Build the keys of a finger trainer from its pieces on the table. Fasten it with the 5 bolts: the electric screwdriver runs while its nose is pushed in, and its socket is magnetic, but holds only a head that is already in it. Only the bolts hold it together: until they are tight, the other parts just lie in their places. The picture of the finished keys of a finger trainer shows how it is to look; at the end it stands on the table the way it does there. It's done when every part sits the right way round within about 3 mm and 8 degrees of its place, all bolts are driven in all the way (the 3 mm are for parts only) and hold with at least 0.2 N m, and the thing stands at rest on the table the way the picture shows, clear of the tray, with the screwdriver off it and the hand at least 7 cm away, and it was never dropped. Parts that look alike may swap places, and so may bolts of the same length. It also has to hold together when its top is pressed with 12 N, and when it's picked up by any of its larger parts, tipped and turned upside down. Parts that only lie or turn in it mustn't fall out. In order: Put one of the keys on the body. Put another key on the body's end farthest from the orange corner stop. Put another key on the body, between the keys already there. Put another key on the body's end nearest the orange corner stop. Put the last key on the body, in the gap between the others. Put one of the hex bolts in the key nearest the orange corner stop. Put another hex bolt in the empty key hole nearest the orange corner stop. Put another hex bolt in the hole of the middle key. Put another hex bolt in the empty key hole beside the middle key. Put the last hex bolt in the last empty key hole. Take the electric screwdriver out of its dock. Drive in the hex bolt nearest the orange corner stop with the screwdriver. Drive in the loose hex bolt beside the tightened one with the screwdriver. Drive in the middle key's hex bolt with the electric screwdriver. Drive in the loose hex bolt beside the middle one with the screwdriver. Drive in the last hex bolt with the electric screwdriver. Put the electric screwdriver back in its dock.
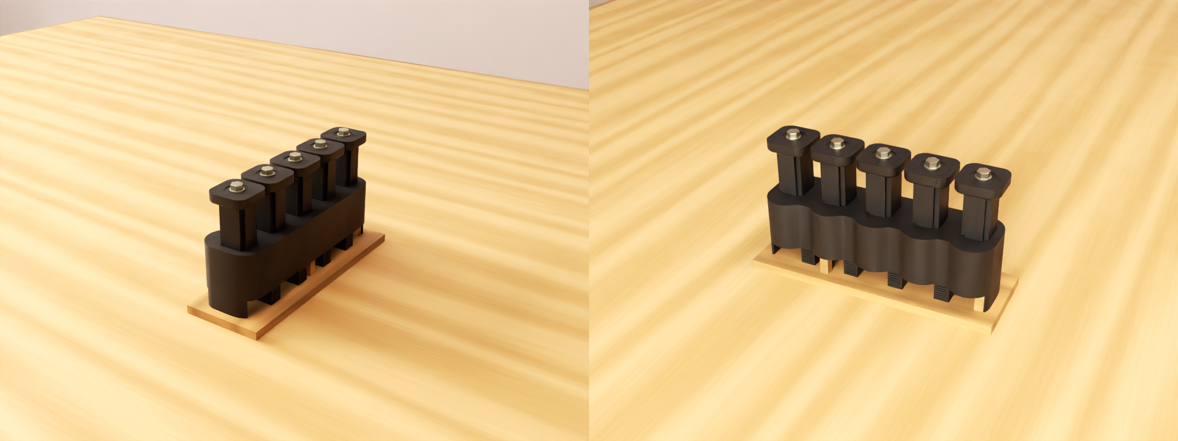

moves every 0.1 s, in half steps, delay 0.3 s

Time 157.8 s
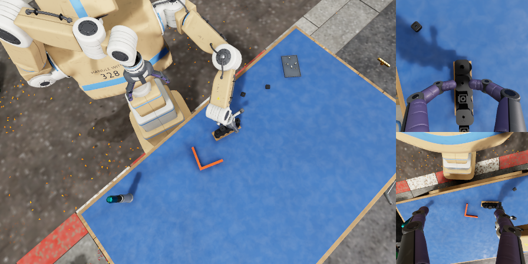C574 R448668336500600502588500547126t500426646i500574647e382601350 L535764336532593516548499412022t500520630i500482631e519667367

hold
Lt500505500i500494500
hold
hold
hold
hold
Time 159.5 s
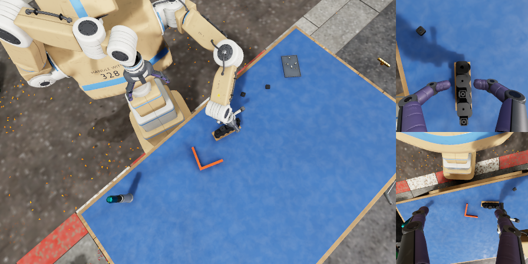C574 R448668336500600502588500547126t500426646i500574647e382600350 L535758336532593516548499412040t500528630i500472631e520663368

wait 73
L496492501
L496488501
L497480503499498498500e497484497
Re505502496 L500470504497492497500
L503464507493482492500t500499500i500501500e502472506
Re503510497 L511464517489470487500e504466509
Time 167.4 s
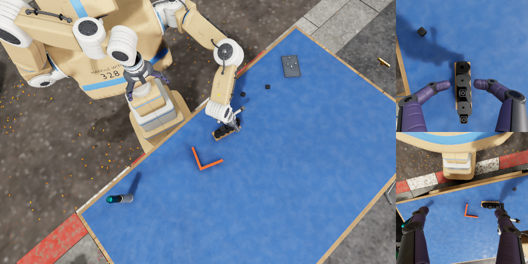C574 R448668336500600502588500547126t500426646i500574647e382600350 L534757336532593517548499412040t500528630i500472631e520662368

L525462525482460481500t500499500
L539472534476448477500i500501500e524480527
Re505504496 L549486543471444475500t500499500i500502499
L558492548468442474500t500497499i500506498
L567500555466442475500t500495498i500509497
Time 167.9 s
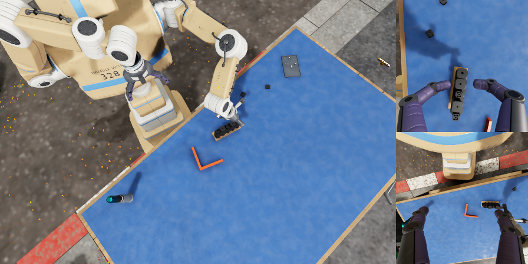C574 R448668336500600502588499547126t500426646i500574647e382600350 L538748339537592515565485426038t500527630i500473631e522654371

L575504558464444475500t500494498i500508497
L574510563465448477500t500501501i500498502e534514560
L573512564464452480500
L570512563464454480500t500503502
L573516566464456480500
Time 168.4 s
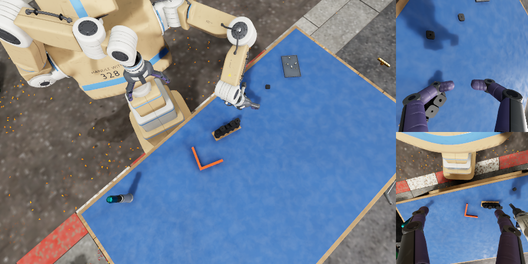C574 R448668336500600502588499547126t500426646i500574647e382600350 L556747353550586511585453477026t500523628i500480628e532655385

L572522566463458482500i500499500e525536580
Re507496497 L573524564460458481500e522546593
L572526562458458482500e514550594
L573524564456458481500
L567530561454460482500
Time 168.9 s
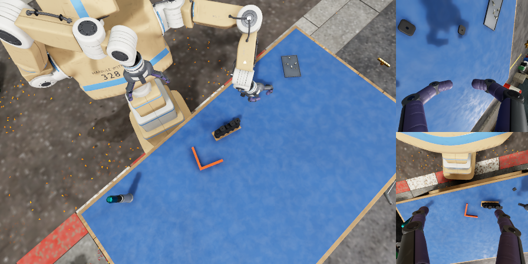C574 R448668336500600502588499547126t500426646i500574647e381602350 L574752368560580508576440526033t500525630i500476631e540661404

L566532558450460481500
L564534552446460483500
L558538548444460484500
L549540543446464483500
L536542531451470485500
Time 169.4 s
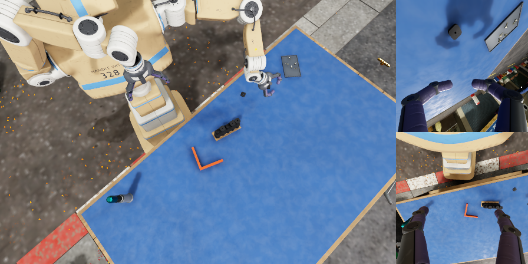C574 R448669336500600502588499547126t500426646i500574647e381600350 L596762386571570503542454578033t500525630i500476631e542671424

L524540518459476488500
L514536509469484493500
L506528504481492497500
L498518501
L496508500497500499500
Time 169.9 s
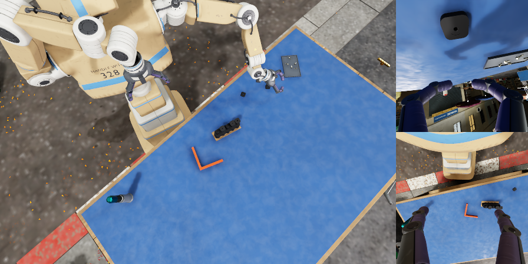C574 R448668336500600502588499547126t500426646i500574647e381600350 L608772396579561499510489599033t500525630i500476631e540680426

hold
hold
hold
hold
hold
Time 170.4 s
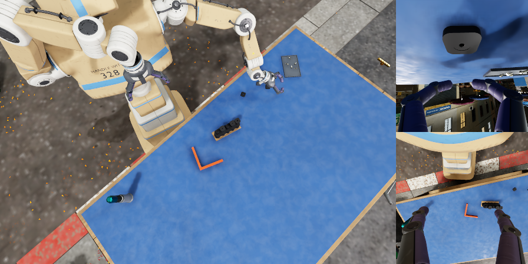C574 R448668336500600502588500547126t500426646i500574647e381600350 L610778397581558497504501600033t500525630i500476631e539685424

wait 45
L496494501503502501500
L496492501506506504500
L494490500510512509500
L490486502517520515500
L486484503523530521500
L483484505527538526500e504470537
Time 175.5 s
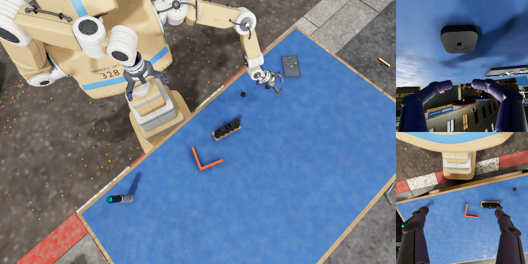C574 R448668336500600502588500547126t500426646i500574647e381600350 L610778397579561496507498600033t500525630i500476631e539684425

L477486503528544528500
L475488501528550528500
L471488503526554528500
L467494504524554527500
L467498504521554526500
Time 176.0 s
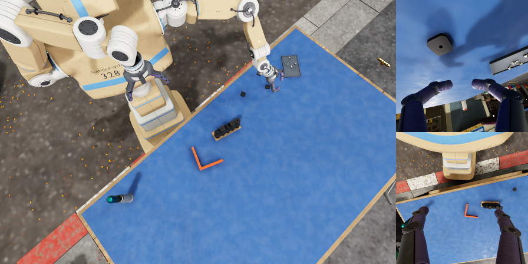C574 R448668336499600502588500547126t500426646i500574647e381601350 L605775397562578489542480589033t500525630i500476631e540677433

L467502504519556525500
L468504506513556523500
L470508505511558523500
L475510503507556523500
L478514500504556522500
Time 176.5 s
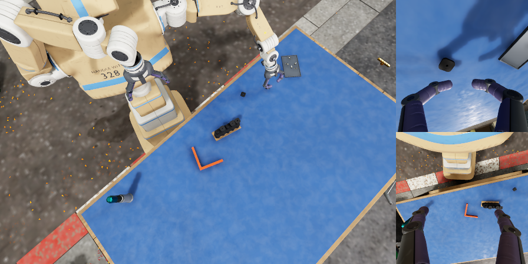C574 R448668336500600502588500547126t500426646i500574647e381601350 L597776398533592481584480550033t500525630i500476631e540672436

L483516500503550518500
L487516501501538513500
L489514500499526509500
L491510499498514505500
L494506500499506503500
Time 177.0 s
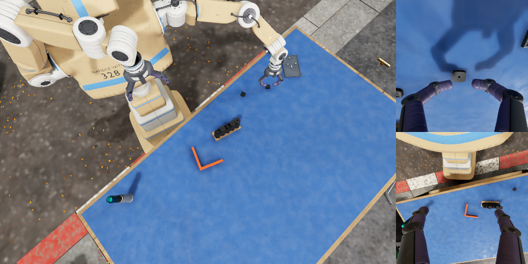C574 R448668336500600502588500547126t500426646i500574647e381600350 L592781399504597477600497503033t500525630i500476631e541677426

hold
hold
hold
hold
hold
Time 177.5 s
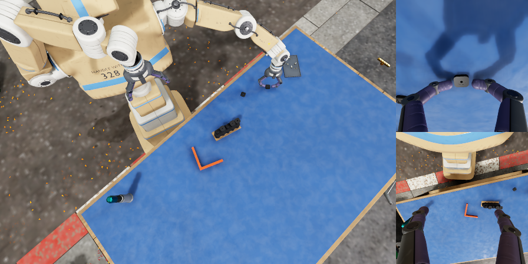C574 R448668336500600502588500547126t500426646i500574647e381600350 L591784399498597476600501493033t500525630i500476631e539684420

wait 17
L494496502
L494500502t500497500i500503500
Lt500495500i500505500
Lt500495500i500505500
Li500505500
Lt500498500i500505500
Lt500502499i500502499
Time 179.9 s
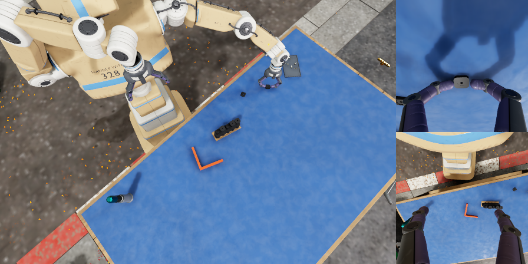C574 R448668336500600502588500547126t500426646i500574647e381600350 L591785398498597476600500493027t500522630i500478631e539685420

Lt500500498i500504497
Lt500499498i500504497
Lt500497499i500505498
hold
Li500505499
Lt500497499
hold
hold
Li500505498
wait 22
Lt500496499
L496492500
L493484498500496500500
L489470494502488499500
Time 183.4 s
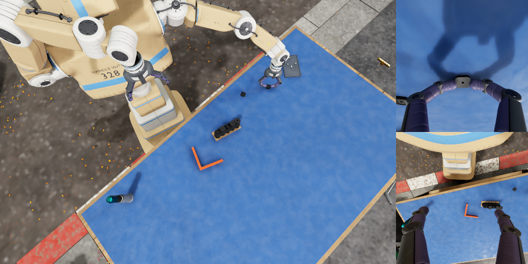C574 R448668336500600502588500547126t500426646i500574647e381601350 L591784399498597476600500493021t500521629i500483630e539685420

L477456485504476500500
L464446474505464502500
L450440462505454502500
L439438449507444502500
L431444439507442502500i500506498
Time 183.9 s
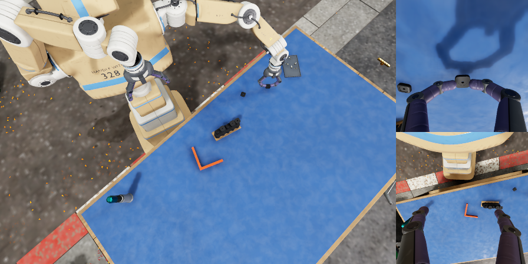C574 R448668336499600502588500547126t500426646i500574647e381600350 L588778396501597478600500506021t500520630i500483630e541677425

L428452432507442502500
L427460430504446500500
L426466428502452499500t500496498
L422468428502452499500
L420472429502452499500
